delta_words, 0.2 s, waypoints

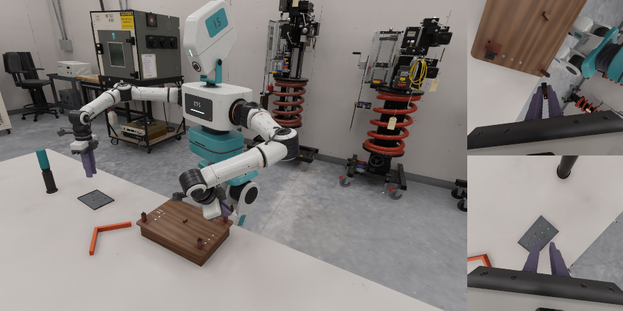R -629 560 1027, 0 100 0, 2 0 100, 23. L -5 532 734, 35 74 57, -24 -52 82, 12. Base. Camera 687, 1 40 92, 100 -4 0

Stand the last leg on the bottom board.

R away 1 cw 1 L left 56 up 27 away 43 tipaway 13 cw 22 tipleft 17 close 12 B500500499
